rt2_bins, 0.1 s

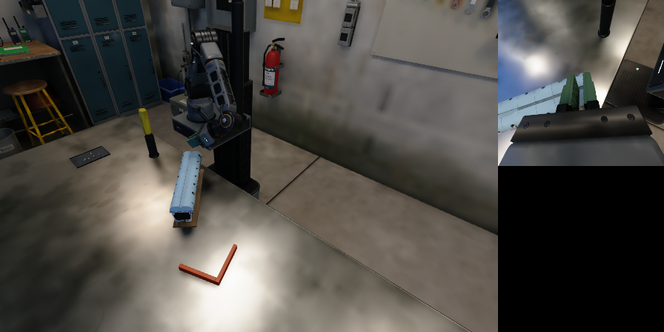R 337 293 924, 45 -70 -55, -84 -54 1, 11. Base. Camera 835 1017 1476, -60 -51 -62, -66 75 2

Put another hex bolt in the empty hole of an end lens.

0 136 118 140 132 131 119 225 128 128 128
